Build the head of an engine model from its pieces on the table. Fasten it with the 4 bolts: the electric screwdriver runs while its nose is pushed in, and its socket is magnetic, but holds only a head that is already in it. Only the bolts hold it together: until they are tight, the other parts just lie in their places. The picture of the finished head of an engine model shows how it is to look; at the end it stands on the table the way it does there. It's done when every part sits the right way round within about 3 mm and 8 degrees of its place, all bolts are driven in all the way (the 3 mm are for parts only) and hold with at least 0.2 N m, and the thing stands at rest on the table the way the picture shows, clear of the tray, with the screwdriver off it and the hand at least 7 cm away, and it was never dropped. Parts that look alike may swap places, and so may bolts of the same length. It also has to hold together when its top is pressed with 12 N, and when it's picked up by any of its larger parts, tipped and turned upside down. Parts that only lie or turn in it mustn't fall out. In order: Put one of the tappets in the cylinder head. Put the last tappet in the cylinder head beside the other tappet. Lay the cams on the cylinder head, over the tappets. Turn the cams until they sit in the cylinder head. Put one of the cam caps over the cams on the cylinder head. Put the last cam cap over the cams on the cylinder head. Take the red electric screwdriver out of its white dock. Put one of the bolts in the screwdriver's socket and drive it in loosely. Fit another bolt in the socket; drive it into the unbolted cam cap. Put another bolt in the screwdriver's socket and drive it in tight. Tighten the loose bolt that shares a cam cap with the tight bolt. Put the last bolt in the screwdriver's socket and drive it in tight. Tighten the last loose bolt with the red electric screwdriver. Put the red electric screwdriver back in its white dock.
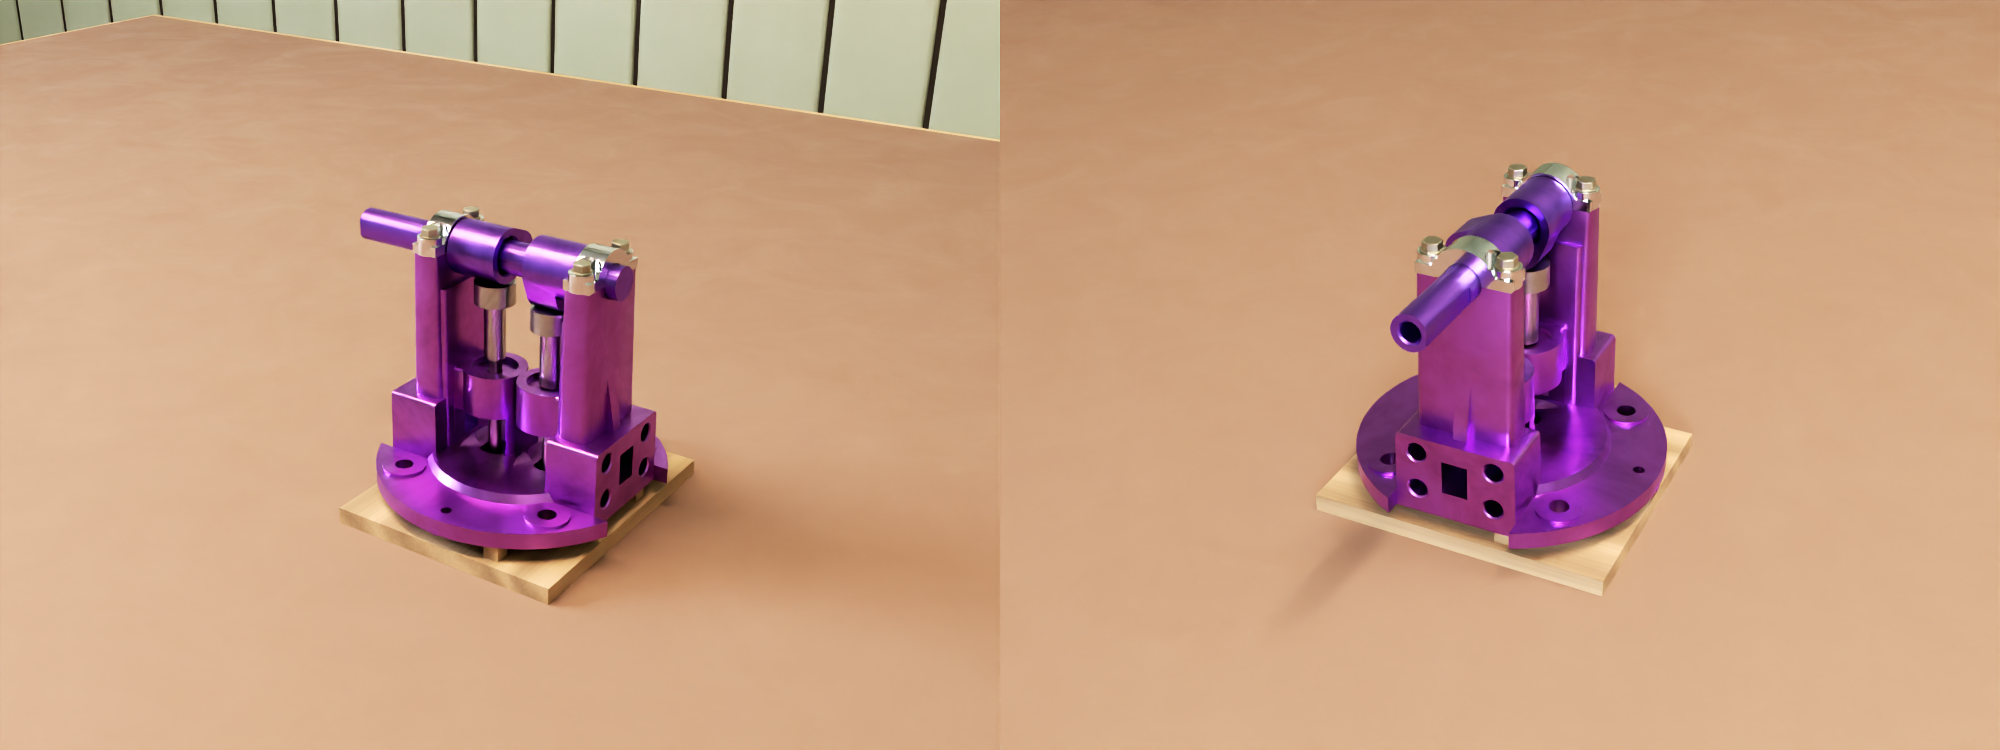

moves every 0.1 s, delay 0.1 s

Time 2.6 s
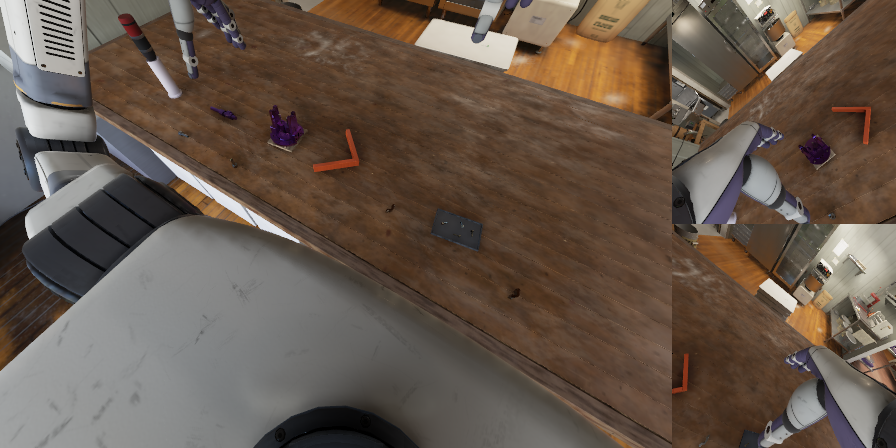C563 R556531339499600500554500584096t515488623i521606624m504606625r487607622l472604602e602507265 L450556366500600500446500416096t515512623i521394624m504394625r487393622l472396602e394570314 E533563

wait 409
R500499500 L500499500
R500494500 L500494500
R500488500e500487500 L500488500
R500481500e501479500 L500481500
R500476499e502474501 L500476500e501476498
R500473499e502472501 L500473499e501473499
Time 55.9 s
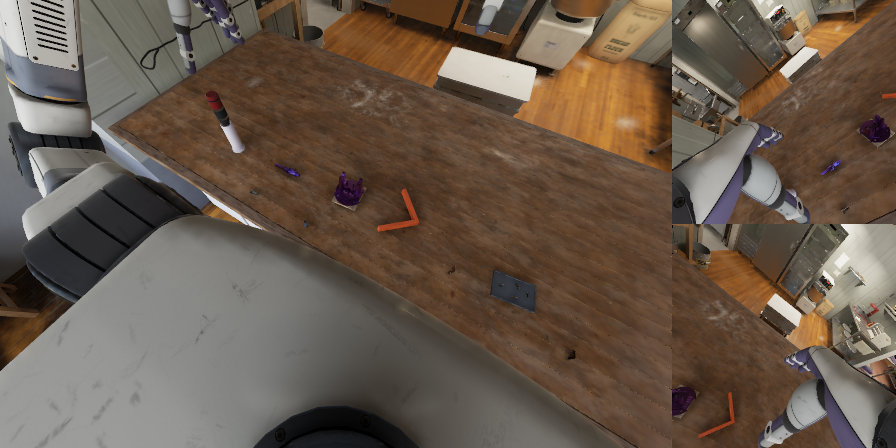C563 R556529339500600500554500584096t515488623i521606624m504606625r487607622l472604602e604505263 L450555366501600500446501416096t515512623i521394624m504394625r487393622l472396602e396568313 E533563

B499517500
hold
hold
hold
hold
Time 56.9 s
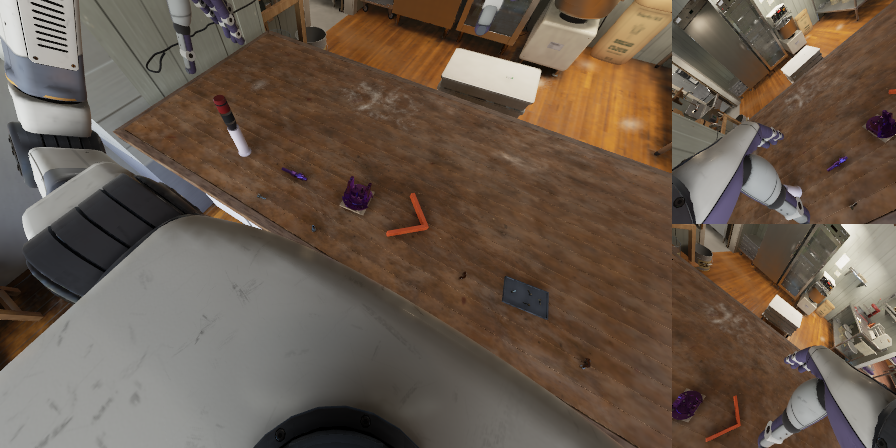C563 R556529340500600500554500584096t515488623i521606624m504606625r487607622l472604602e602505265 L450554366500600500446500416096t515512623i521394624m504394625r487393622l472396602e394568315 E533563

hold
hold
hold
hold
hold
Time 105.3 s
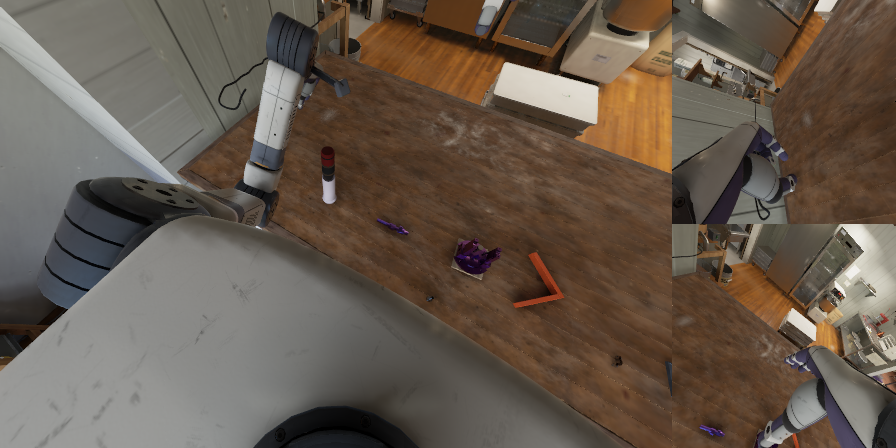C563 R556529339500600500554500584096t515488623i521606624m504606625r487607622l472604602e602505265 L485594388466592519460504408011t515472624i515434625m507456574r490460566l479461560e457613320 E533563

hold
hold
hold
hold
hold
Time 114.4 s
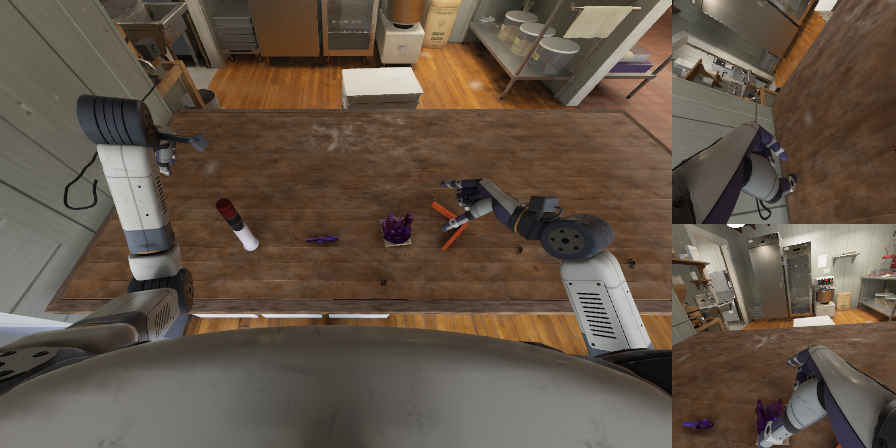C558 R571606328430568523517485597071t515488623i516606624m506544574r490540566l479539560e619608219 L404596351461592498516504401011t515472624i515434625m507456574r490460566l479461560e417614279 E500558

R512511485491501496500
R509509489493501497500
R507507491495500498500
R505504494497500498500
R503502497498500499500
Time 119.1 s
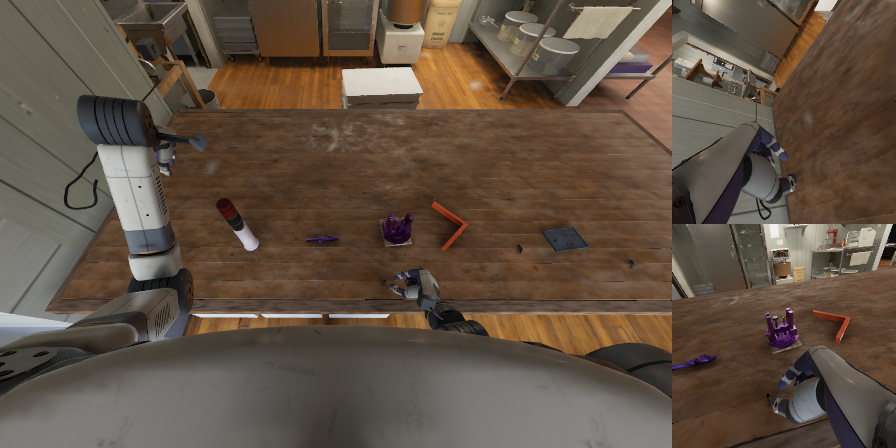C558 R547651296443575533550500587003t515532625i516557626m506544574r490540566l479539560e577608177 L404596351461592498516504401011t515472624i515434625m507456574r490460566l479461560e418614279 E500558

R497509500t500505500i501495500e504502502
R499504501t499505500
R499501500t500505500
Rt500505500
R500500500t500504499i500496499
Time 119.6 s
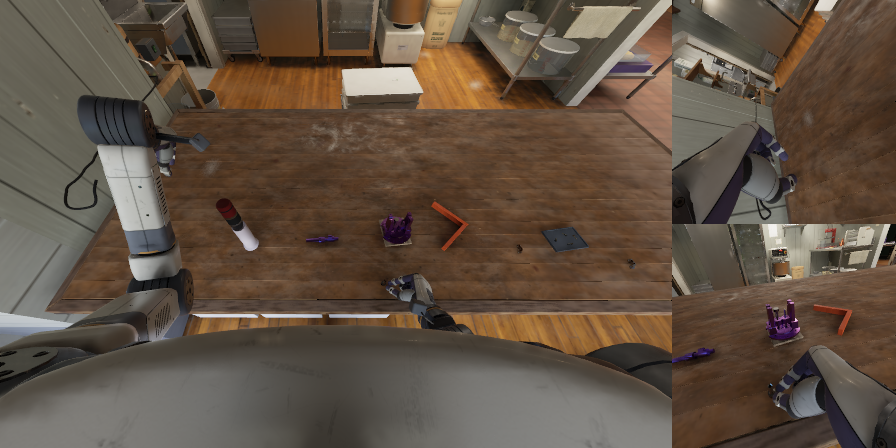C558 R545656295443575533550500587000t515538625i517552626m506544574r490540566l479539560e577608177 L404596351461592498516504401011t515472624i515434625m507456574r490460566l479461560e417614278 E500558

Rt501514494i502485494m500500498r500500498l500500498
Rt503527487i505473486m500500497r500500497l501500497
Rt505536480i508464478m500500497
Ri508465478m500500497r500500497l501501497
Rm500500497r500500497
Rm500500497l500500498
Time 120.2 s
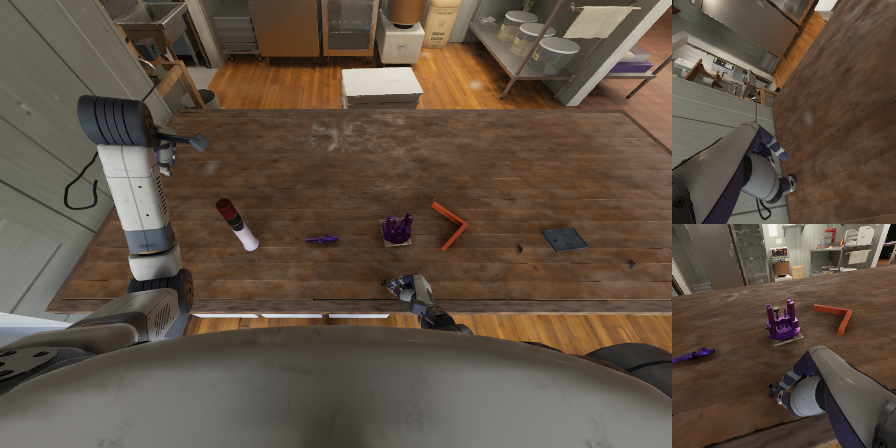C558 R545656295443575533550500587000t512542623i517548625m506544571r490540563l479539557e577608177 L404596351461592498516504401011t515472624i515434625m507456574r490460566l479461560e417614278 E500558

Rm500500497r500500497l500500498
Rm500500497l500500498
Rm500500497r500501497l500501498
Rm500500497l500501498
Rm500500497r500501498l500501498
Rm500501498r500501498
Rl500501499
Rr500501499
Rr499502499
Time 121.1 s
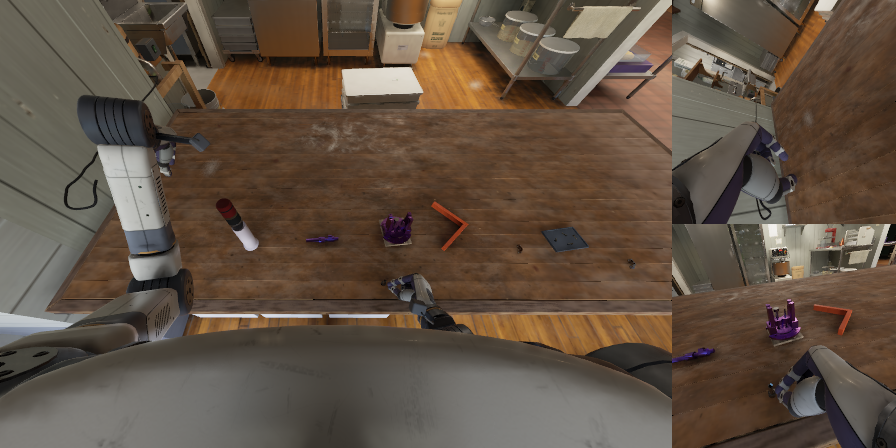C558 R545656295443575533550500587000t510543623i517548625m506544563r490541557l478541551e577608178 L404596351461592498516504401011t515472624i515434625m507456574r490460566l479461560e417614278 E500558

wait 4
R499500501e502501501
R497500503500501500500e502502503
R495500504
R494500504e500504504
R494500503
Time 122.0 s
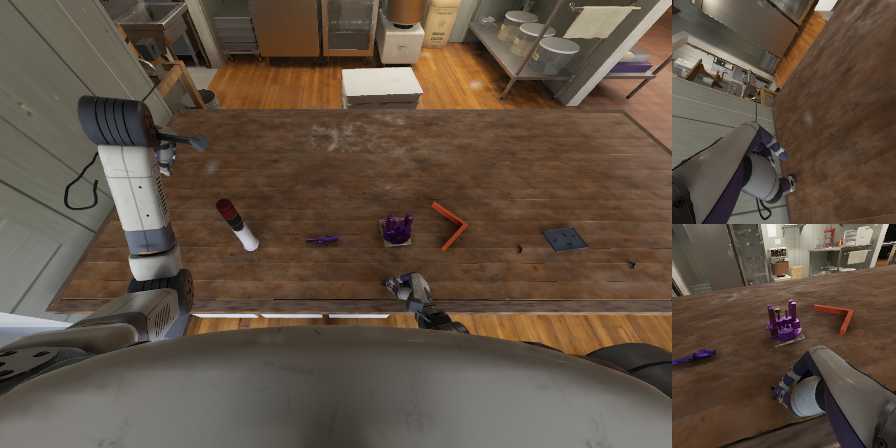C558 R543656296443575534551500586000t510543623i517548625m506545563r489543556l478542551e577609179 L404596351461592498516504401011t515472624i515434625m507456574r490460566l479461560e417614278 E500558

R495500503e503504505
R496500503
R496500503e504503505
R495500503
R495500503
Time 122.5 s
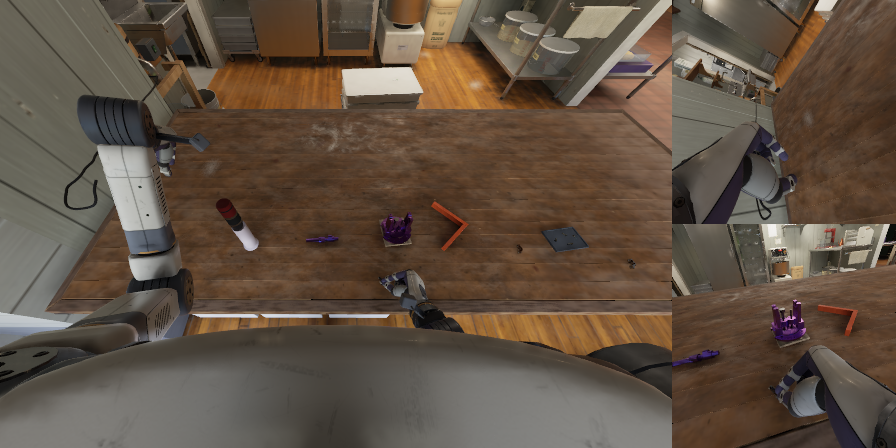C558 R541656298443575534551500586000t510543623i517548625m506545563r489543556l478542551e579611181 L404596351461592498516504401011t515472624i515434625m507456574r490460566l479461560e417614278 E500558

R495500502
R496500502
R497500502t509529485i506471482r500500501
R499499501t506511495i502489494m500499505r500500503l500499501
R500498500t505490501i498514501m500500506r500499505l501499504
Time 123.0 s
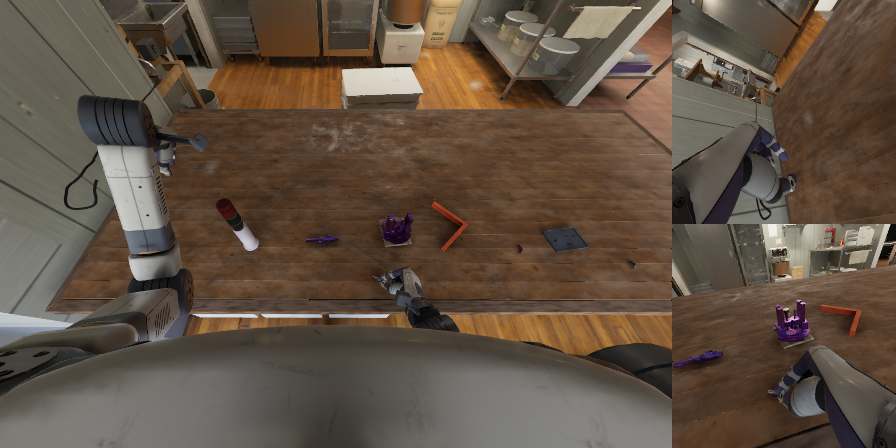C558 R539656299443575534551500586000t510543623i517548624m506545563r490543556l478542551e577612182 L404596351461592498516504401011t515472624i515434625m507456574r490460566l479461560e417614278 E500558

Rt505482502i498519501m500498508r500498505l501498505
Rt503485502i498517501r500499504
Rt501490501m500499504
Rr500500502l500500502
Rm500501502r500500502
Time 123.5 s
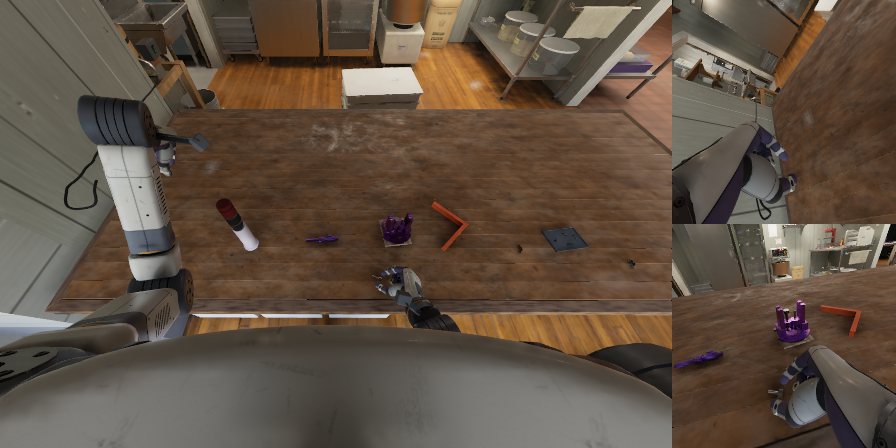C558 R539655299443575534551500586013t515527625i515567626m506543573r490542562l479540556e577612182 L404596351461592498516504401011t515472624i515434625m507456574r490460566l479461560e417614278 E500558

Rl500500502
Rr500500502l500500502
hold
Rr500499501
Rl501499501
Rr500499501
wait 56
R500499501499498498500
R500498502498497496500
R501498503497496495500
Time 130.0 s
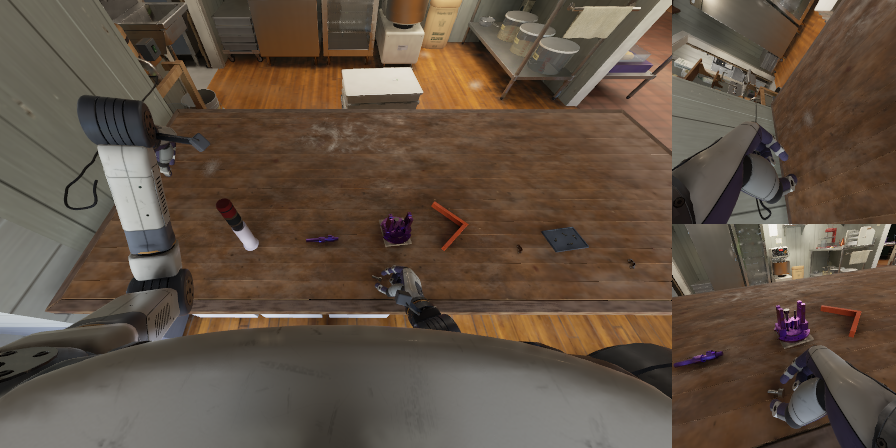C558 R539655299444576532550500587014t515526624i515568626m506543574r490540566l479539560e578612183 L404596351461592498516504401011t515472624i515434625m507456574r490460566l479461560e417614278 E500558

R501500504497495495500
R500501503497496496500
R500502501
hold
R500500500500500499500
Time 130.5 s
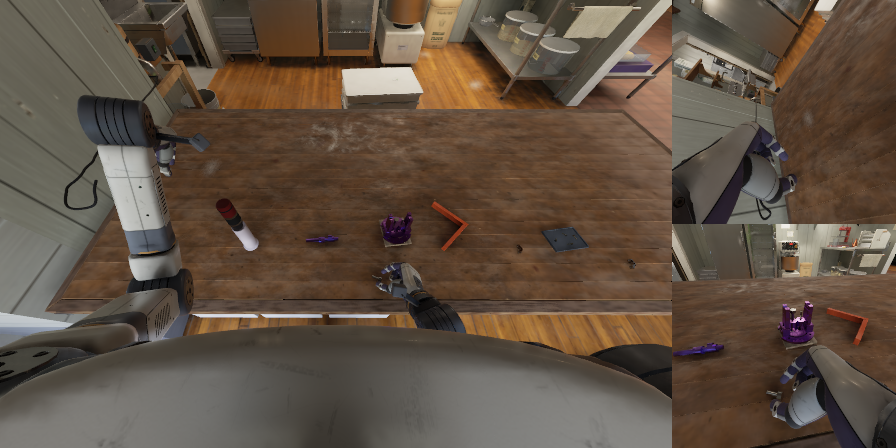C558 R539655300447581525544501590014t515526624i515568626m506543574r490540566l479539560e581615187 L404596351461592497516504401011t515472624i515434625m507456574r490460566l479461560e417614278 E500558

hold
hold
hold
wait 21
R500503500
R500507500
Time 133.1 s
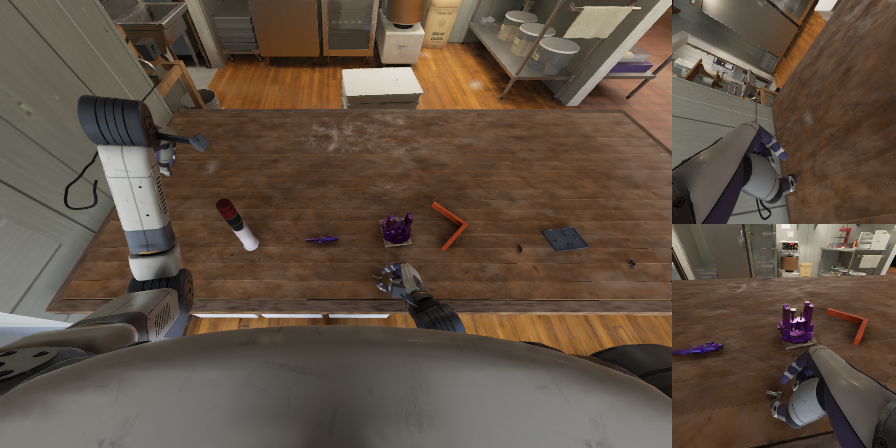C558 R539655300448582525544500590014t515526624i515568626m506543574r490540566l479539560e581615187 L404596351461592498516504401011t515472624i515434625m507456574r490460566l479461560e417614278 E500558

R500509500
R500509500
R499507500
R499504500
hold
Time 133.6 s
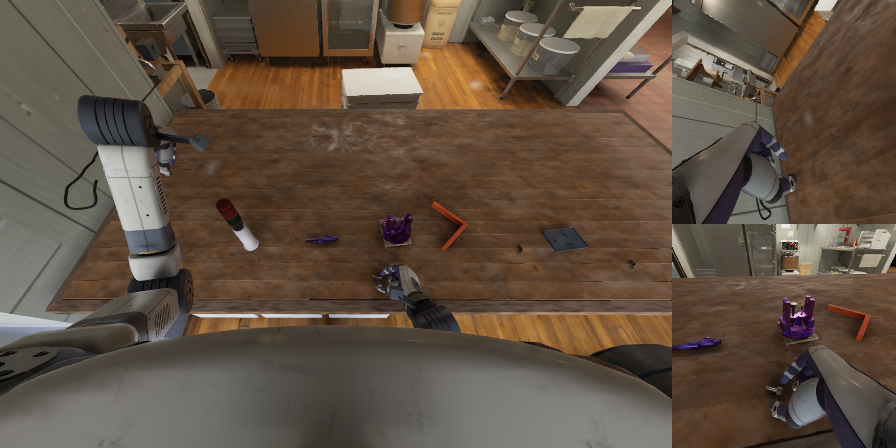C558 R539659300448582526544500590014t515526624i515568626m506543574r490540566l479539560e580615187 L404596351461592498516504401011t515472624i515434625m507456574r490460566l479461560e417614278 E500558

R500502500
hold
hold
R500501500
Rt499499500
Ri500500499
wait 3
Ri500500501
hold
hold
Rt499500500i500499500
Rt499505500i500494500
hold
Ri500494500
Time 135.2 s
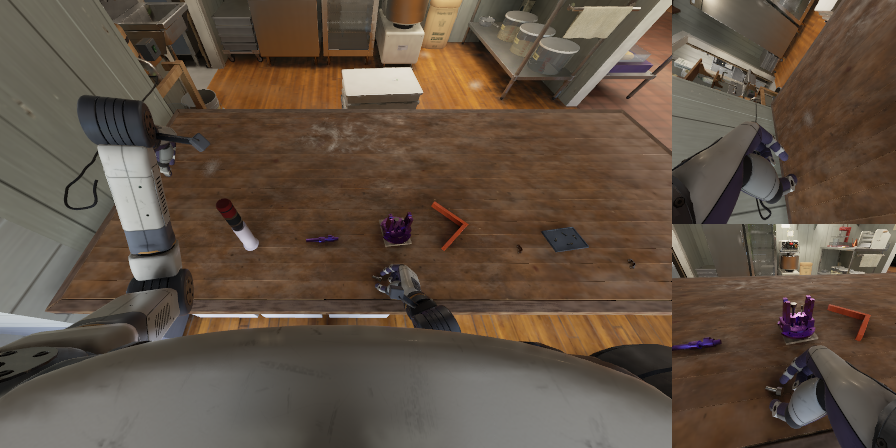C558 R539659300448582525544500590013t516527625i515566626m506544574r490540566l479539560e581615188 L404596351461592498516504401011t515472624i515434625m507456574r490460566l479461560e417614279 E500558

Rt499506500i500493500
R500501500i500494500
Rt500506500i501493500
Rt499506499i501492499
Rt500504499i501495499
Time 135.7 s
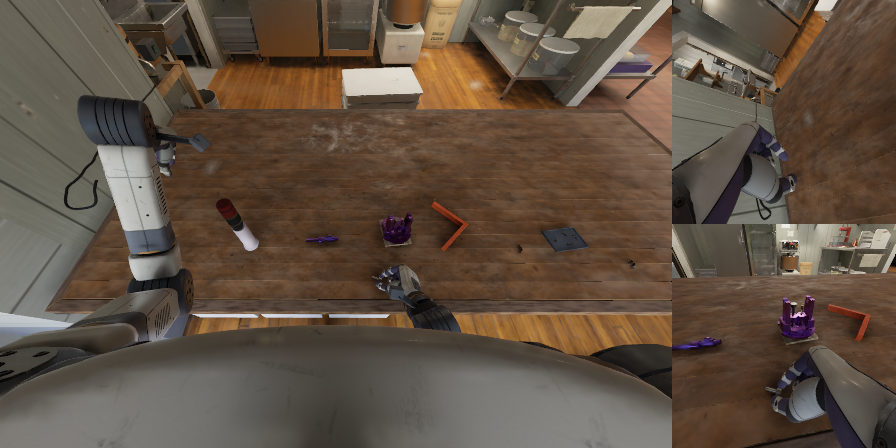C558 R539659300448582525544500590004t516532625i516558627m506544574r490540566l479539560e581615187 L404596351461592498516504401011t515472624i515434625m507456574r490460566l479461560e417614278 E500558

Rt500507498i501493497m500500498r500500498l500501498
Rm500500497r500500497l500500497
Rm500500497
Rm500500497r500500497l500500497
Rm500500497r500500497
Rm500500497
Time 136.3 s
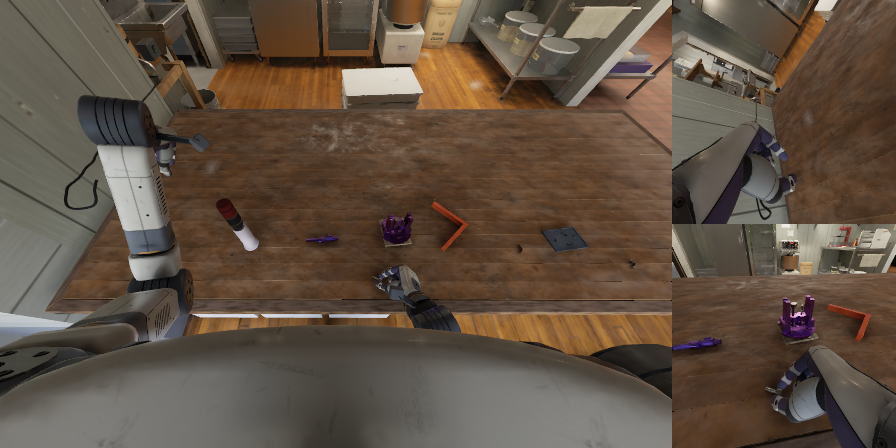C558 R539659300448582525544500590003t516532625i516557626m506544570r490540562l479539556e581615187 L404596351461592498516504401011t515472624i515434625m507456574r490460566l479461560e417614279 E500558

Rm500500497r500501498l500501499
Rl500501499
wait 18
Ri501495499
hold
hold
Ri501494498
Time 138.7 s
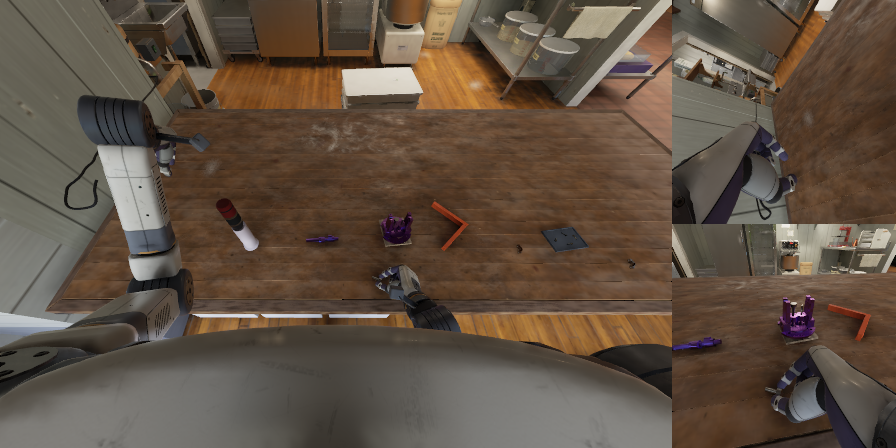C558 R539659300448582525544500590003t516532625i516557626m506544567r490541560l478540554e581615187 L404596351461592498516504401011t515472624i515434625m507456574r490460566l479461560e417614279 E500558

hold
hold
hold
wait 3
R500500500i500495498
R500496500t499505498i500496499m500500501
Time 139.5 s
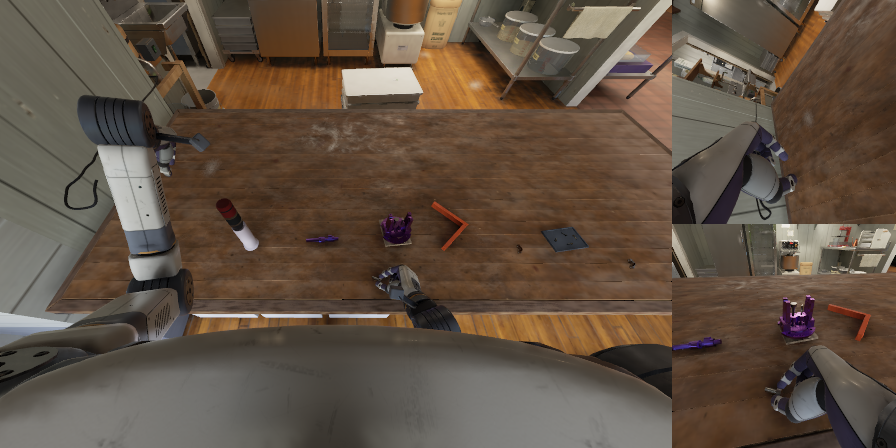C558 R539659300448582525544500590003t516532625i516557626m506544567r490541560l478540554e581615187 L404596351461592498516504401011t515472624i515434625m507456574r490460566l479461560e417614279 E500558

R500491501501499499500r500500501
R500486503501499497500m500500502l501500501
R501482505500499494500t501504499
R502481509500497490500i501496499m500500502r500500501
R503483512500496485500r500500501l500500501
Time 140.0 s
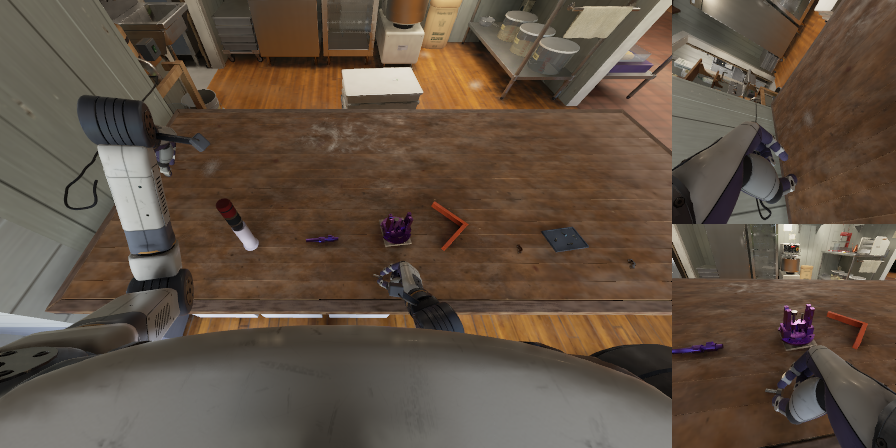C558 R539654301452584525543498590003t515533624i516558626m506544569r490541561l479540555e580616188 L404596351461592498516504401011t515472624i515434625m507456574r490460566l479461560e417614279 E500558

R504484515500495483500
R504485516500495483500r500500501
R504486517499495482500t501503500m500500501
R505487517499495482500l500499501
R505487518499495482500
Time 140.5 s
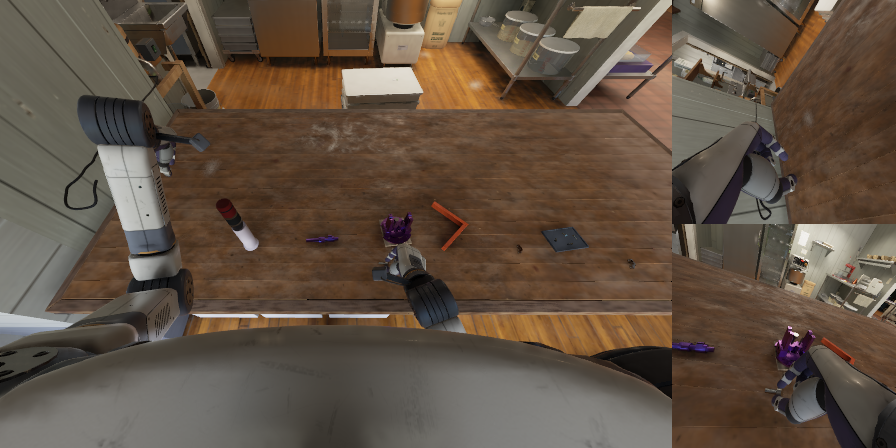C558 R542646309477595522533487593003t515532624i516558626m506544570r490541562l479540556e579624201 L404596351461592498516504401011t515472624i515434625m507456574r490460566l479461560e417614279 E500558

R504488518498495483500t501504499e501512538
R504488518497495483500
R505489518497494482500
R505490519497494482500
R505490519497495483500
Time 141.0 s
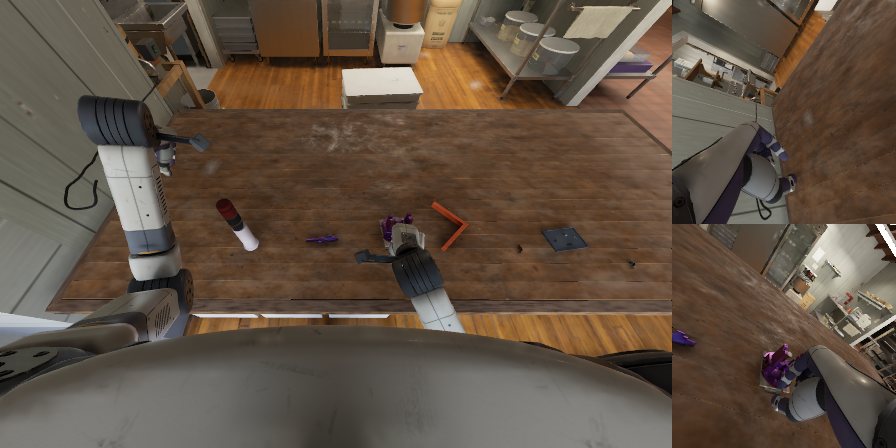C558 R546639318507598517518482597003t516532625i516558626m506544571r490541562l478539557e578630221 L404596351461592497516504401011t515472624i515434625m507456574r490460566l479461560e417614278 E500558

R505490519496495483500
R505491519495495483500
R505491520495495483500
R505492520495495483500
R506493520495495483500
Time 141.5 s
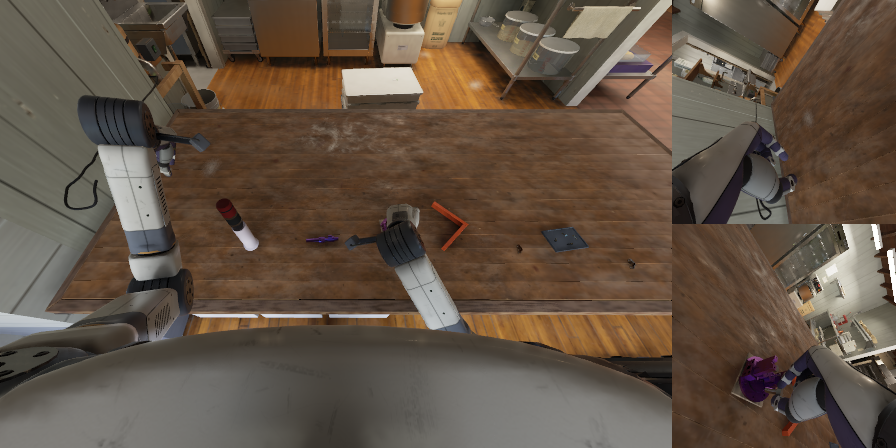C558 R551634328537592511503486599003t516532625i516558626m506544571r490541562l478539557e577631241 L404596351461592497516504401011t515472624i515434625m507456574r490460566l479461560e417614278 E500558

R506494520495495483500
R506495520494495483500
R506497519494496484500
R505501517495497486500
R504506513496497489500
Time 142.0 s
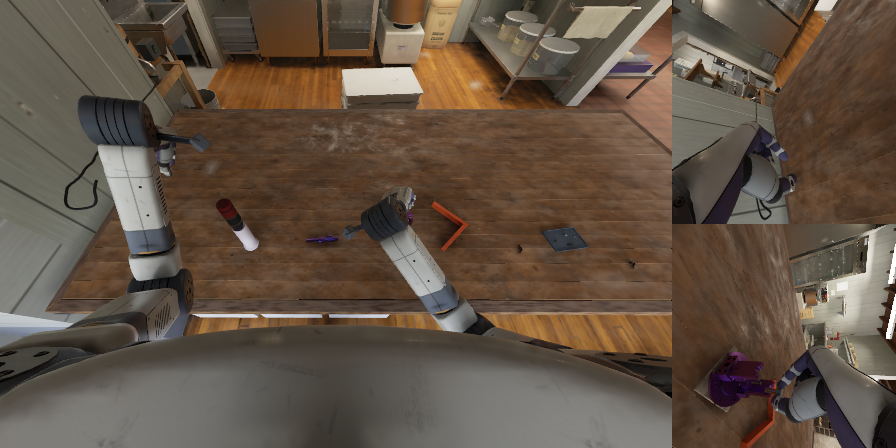C558 R555630339563577507492498600003t516532625i516558626m506544571r490541562l478539557e577628258 L404596351461592497516504401011t515472624i515434625m507456574r490460566l479461560e417614278 E500558

R502511508497498493500
R501513503e504499502
R500510501
R500506500
R500503500500500500500
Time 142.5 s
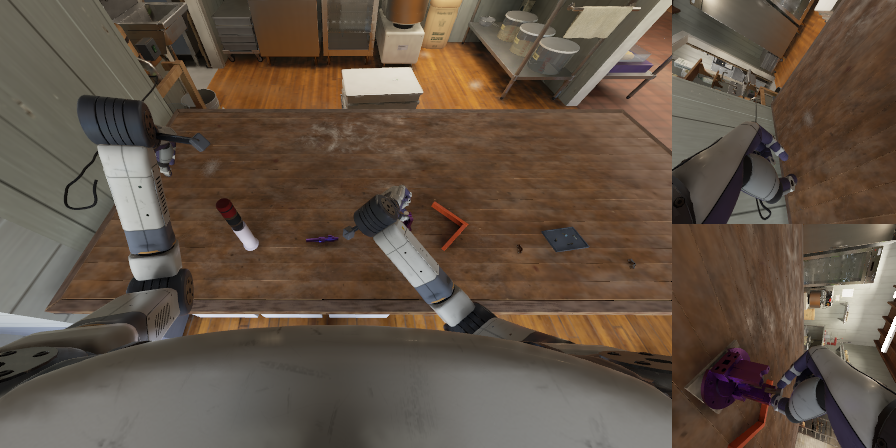C558 R556635343572570505489504599003t516532625i516558626m506544571r490541562l478539557e578627261 L404596351461592498516504401011t515472624i515434625m507456574r490460566l479461560e417614278 E500558

hold
hold
hold
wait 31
R500501500502500500500
R501502499505500500500
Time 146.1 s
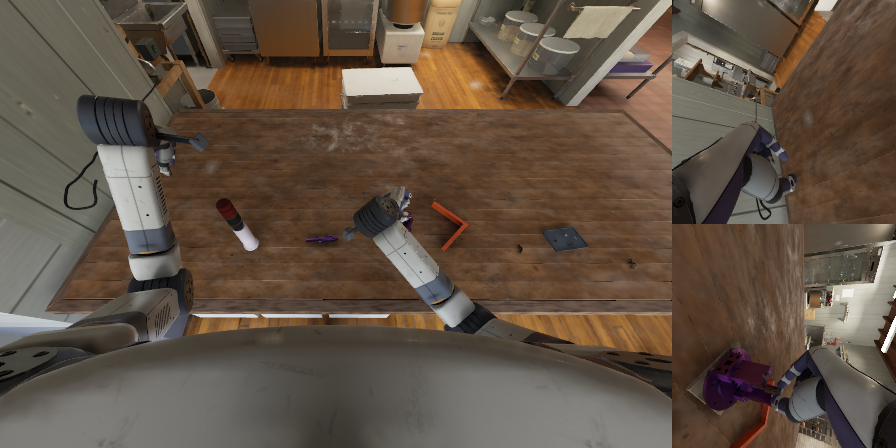C558 R556636343571570505489503599003t516532625i516558626m506544571r490541562l478539557e578627261 L404596351461592498516504401011t515472624i515434625m507456574r490460566l479461560e417614278 E500558

R501502499
R500502499
R500503500
R500503500
hold
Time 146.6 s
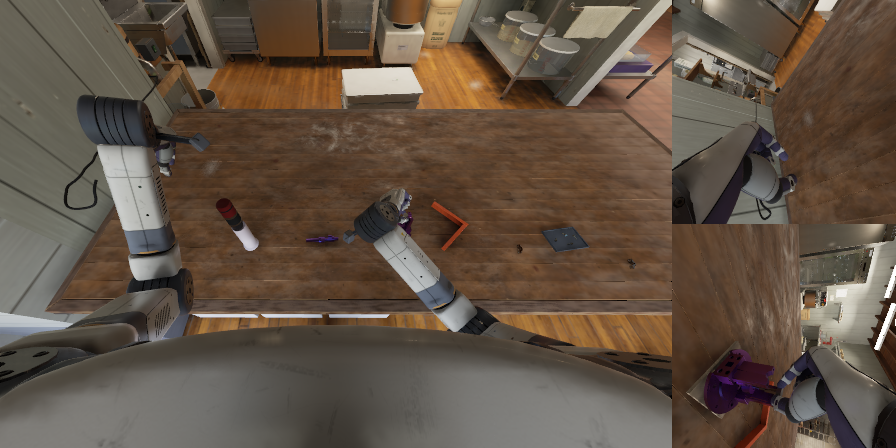C558 R557637343572569508489499599003t516532625i516558626m506544571r490541562l478539557e580627259 L404596351461592498516504401011t515472624i515434625m507456574r490460566l479461560e417614278 E500558

Rt500503499
R500500500
hold
hold
hold
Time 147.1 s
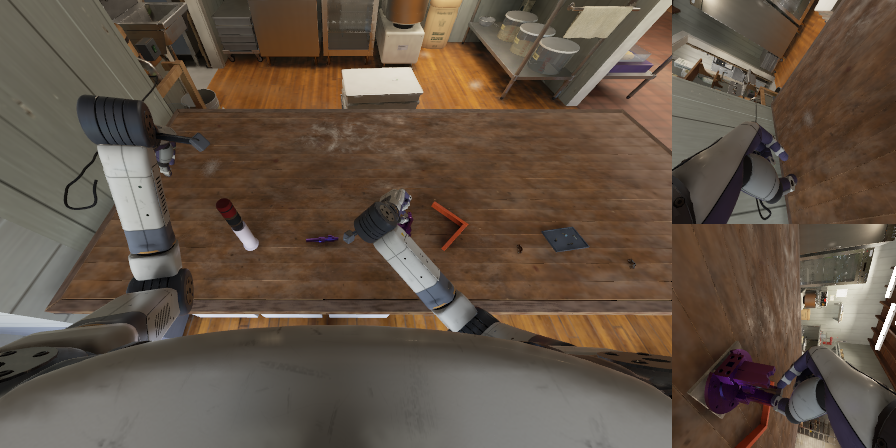C558 R557637343572569508489499599003t516532625i516558626m506544571r490541562l478539557e580627259 L404596351461592498516504401011t515472624i515434625m507456574r490460566l479461560e417614278 E500558

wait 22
R500501500
R500502500
R500504500
R500505500
R499506500
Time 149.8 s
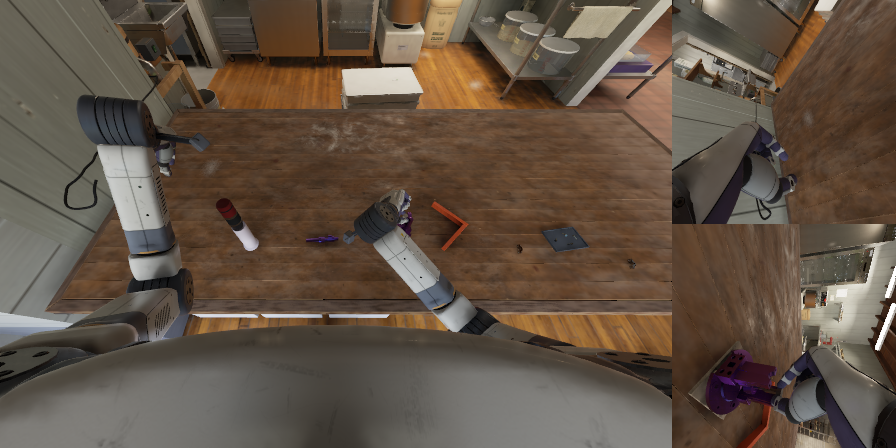C558 R557638343572569508489499599003t516532625i516558626m506544571r490541562l478539557e580627258 L404596351461592498516504401011t515472624i515434625m507456574r490460566l479461560e417614278 E500558

R499505500
R500505500
R500505500
R500505500
R500505500
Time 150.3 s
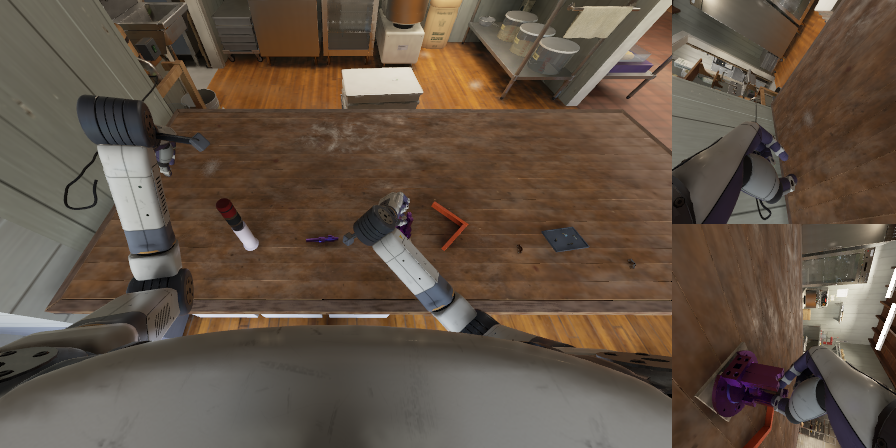C558 R557641343572569508489499599003t516532625i516558626m506544571r490541562l478539557e580628257 L404596351461592498516504401011t515472624i515434625m507456574r490460566l479461560e417614279 E500558

R500505500
hold
R500501500
hold
hold
